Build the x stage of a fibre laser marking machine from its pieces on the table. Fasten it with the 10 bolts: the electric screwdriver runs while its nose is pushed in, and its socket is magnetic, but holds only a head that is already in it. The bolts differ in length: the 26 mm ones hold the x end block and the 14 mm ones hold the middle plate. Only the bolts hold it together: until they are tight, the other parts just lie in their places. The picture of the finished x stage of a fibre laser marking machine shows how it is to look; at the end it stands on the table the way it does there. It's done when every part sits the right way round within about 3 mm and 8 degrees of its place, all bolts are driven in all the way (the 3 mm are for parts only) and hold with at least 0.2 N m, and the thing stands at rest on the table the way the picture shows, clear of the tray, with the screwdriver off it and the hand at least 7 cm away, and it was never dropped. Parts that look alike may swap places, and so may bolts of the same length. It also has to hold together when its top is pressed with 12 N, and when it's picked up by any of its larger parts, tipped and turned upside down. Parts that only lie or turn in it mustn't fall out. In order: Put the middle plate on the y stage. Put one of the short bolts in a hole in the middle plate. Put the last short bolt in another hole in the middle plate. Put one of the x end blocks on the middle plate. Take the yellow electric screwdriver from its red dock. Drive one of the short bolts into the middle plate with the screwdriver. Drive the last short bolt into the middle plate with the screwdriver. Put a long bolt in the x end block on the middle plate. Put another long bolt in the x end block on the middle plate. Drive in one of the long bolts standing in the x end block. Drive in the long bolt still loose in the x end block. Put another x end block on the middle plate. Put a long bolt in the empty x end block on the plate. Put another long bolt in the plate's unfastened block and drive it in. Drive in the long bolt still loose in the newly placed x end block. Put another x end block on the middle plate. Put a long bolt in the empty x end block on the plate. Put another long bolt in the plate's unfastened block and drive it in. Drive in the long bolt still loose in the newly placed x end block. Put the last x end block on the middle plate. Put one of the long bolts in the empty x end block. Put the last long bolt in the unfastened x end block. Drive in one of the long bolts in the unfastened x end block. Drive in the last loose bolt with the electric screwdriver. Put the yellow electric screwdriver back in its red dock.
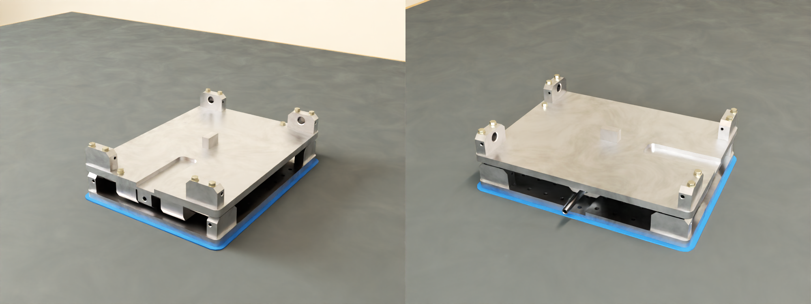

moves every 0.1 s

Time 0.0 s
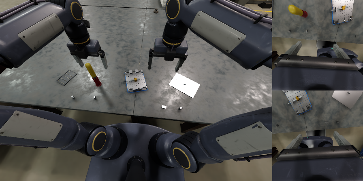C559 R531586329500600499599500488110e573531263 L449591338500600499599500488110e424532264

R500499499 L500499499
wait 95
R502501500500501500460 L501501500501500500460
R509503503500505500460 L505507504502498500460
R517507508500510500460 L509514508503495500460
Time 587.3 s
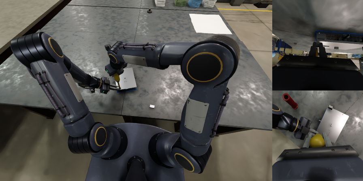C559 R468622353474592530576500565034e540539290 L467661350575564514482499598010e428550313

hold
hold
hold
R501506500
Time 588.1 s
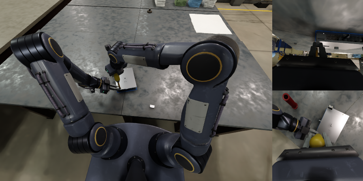C559 R468622353474592530576500565034e540539291 L467661350575564514482499598010e428550313

hold
hold
hold
hold
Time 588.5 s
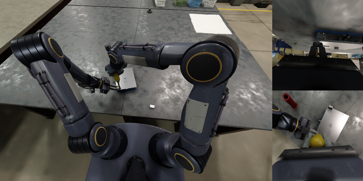C559 R468622353474592530576500565034e540539291 L467661350575564514482499598010e428550313

hold
hold
R501506499
hold
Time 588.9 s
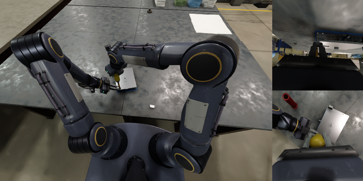C559 R468623353474592530576500565034e540539291 L467661350575564514482499598010e428550313

hold
hold
R502506500
hold
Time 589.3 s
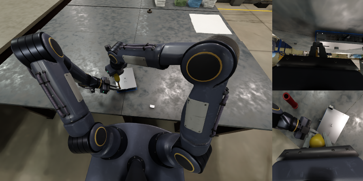C559 R468623353474592530576500566034e540539291 L467661350575565514482500598010e428551313

R502506500
hold
hold
Re493499497 L500499500500500500514
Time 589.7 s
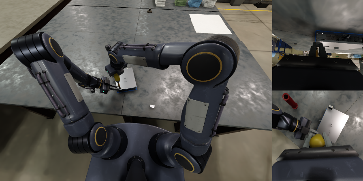C559 R468623353474592530576501565034e540539291 L467661350575565514482500598010e428551313

R501505499 L500499500500500500510
R501502499
R501499499
R501495500
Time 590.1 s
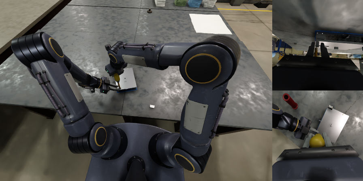C559 R468622353474592530576501565034e539539289 L467661351575565514482500598020e428551313

R501493499
R501491499
R501489499 L501499498
R501491499
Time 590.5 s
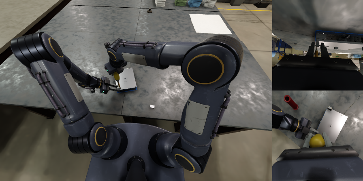C559 R468619353474592530576500565034e540538288 L467661350575564514482500598020e428550313

hold
hold
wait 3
L499498499
L496496498
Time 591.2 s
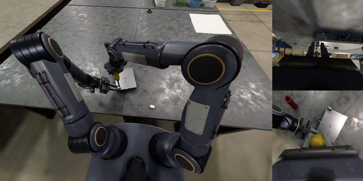C559 R468619353474592530576500565034e540538288 L466661350575564514482500598020e428550313

R501498498 L493493498
L491490497
L490490496
L492493496
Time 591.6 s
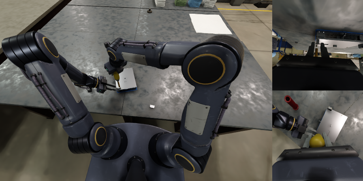C559 R468619353474592530576500565034e540538288 L462657349575564514482500598020e427548310

L496495498
L499497499
hold
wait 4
R498494498
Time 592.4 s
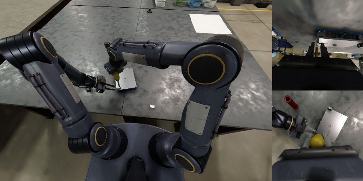C559 R468619353474592530576500565034e540538288 L461656349575564514482500598020e427548309

R493487496
R490486495
R491493495
R495501497
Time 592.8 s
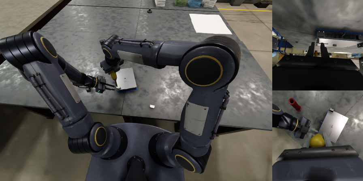C559 R464615352474592530576500565034e538538287 L461656349575564514482500598020e427548309

R499506498
R501506499
R501504499
R502501499
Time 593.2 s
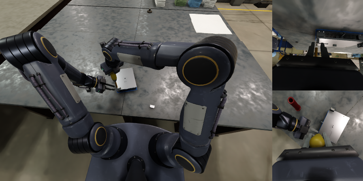C559 R464618352474592530576500565034e537538288 L461656349575564514482500598020e427548309

hold
hold
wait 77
R500501500
R500505500
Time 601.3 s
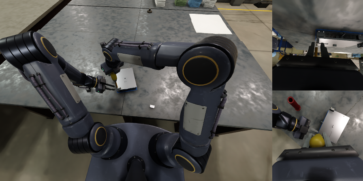C559 R464618352474592530576500565034e537539288 L461656349575564514482500598020e427548309

R500508500
R501509500
R501509499
R501508499
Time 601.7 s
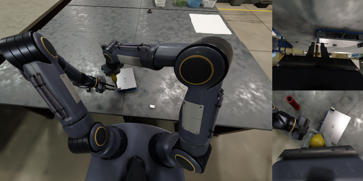C559 R463621352474592530576500565034e536539289 L461656349575564514482500598020e427548309

hold
hold
hold
hold
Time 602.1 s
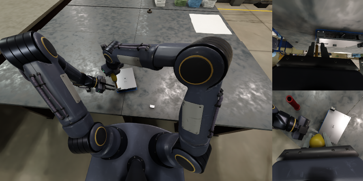C559 R463621352474592530576500565034e536539289 L461656349575564514482500598020e427548309

hold
R501506499
hold
hold
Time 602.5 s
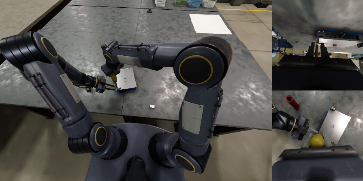C559 R463621352474592530576500565034e536539289 L461656349575564514482500598020e427548309

hold
hold
R501506499
hold
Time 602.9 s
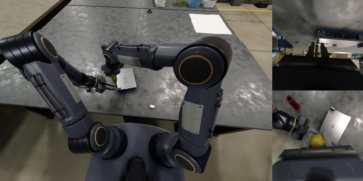C559 R463622352474592530576500565034e536539289 L461656349575564514482500598020e427548309

hold
R501506499
hold
R501506499
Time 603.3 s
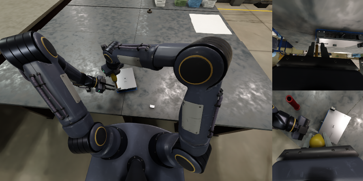C559 R463622352474592530576500565034e536539290 L461656349575564514482500598020e427548309

hold
R501506499
hold
R501506499
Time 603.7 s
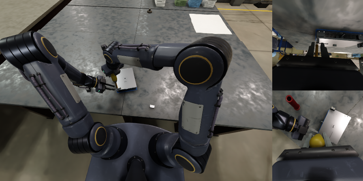C559 R463622352474592530576500565034e536539290 L461656349575564514482500598020e427548309

hold
R501506499
hold
R501506499
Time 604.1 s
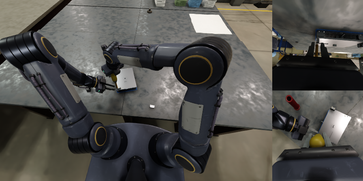C559 R463622352474592530576500565034e536539290 L461656349575564514482500598020e427548309

hold
R501506499
hold
R501506499
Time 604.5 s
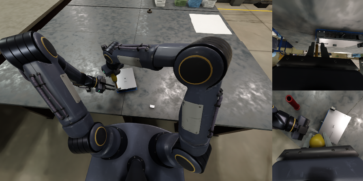C559 R463622352474592530576500565034e536539290 L461656349575564514482500598020e427548309

hold
R501506499
hold
R501506499
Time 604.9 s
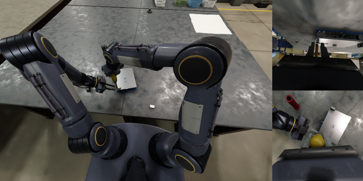C559 R463622352474592530576500565034e536539290 L461656349575564514482500598020e427548309

hold
R501506499
hold
hold
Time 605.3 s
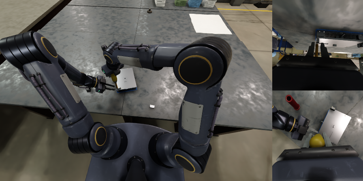C559 R463622352474592530576500565034e536539290 L461656349575564514482500598020e427548309

R501506499
hold
R501506499
hold
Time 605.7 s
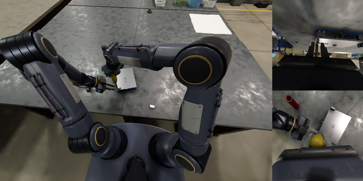C559 R463622352474592530576500565034e536539290 L461656349575564514482500598020e427548309

R501506499
hold
R501506499
hold
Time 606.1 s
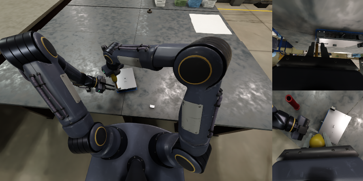C559 R463623352474592530576500565034e536539290 L461656349575564514482500598020e427548309

R501506499
hold
R501506499
hold
